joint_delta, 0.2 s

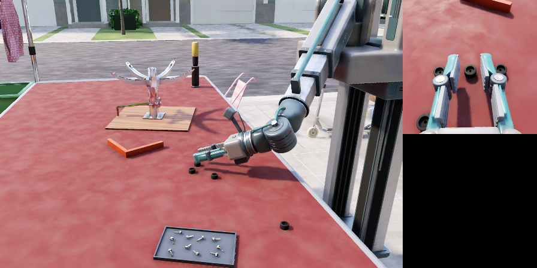R joints -46 60 72 75 -76 -68 -65, 599 267 36, 79 -47 -38, -51 -86 -1, 27. Torso joints 694. Base. Camera 783 1169 456, -19 -91 -36, -98 20 0

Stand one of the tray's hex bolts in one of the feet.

R499511499499506501497500
